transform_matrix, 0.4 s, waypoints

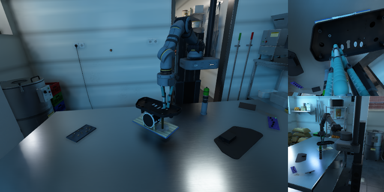R 534 -350 139, 0 0 -100, -25 -97 0, 14. Base. Camera 1286 -502 512, -93 3 -37, 5 100 -5
matrix: 0.968 -0.252 -0.003 0.534 -0.252 -0.968 0.004 -0.350 -0.004 -0.003 -1.000 0.139; gripper: 0.014
base: 0.000 0.000 0.000

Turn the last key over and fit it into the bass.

matrix: 0.968 -0.252 -0.003 0.533 -0.252 -0.968 0.004 -0.350 -0.003 -0.003 -1.000 0.131; gripper: 0.004
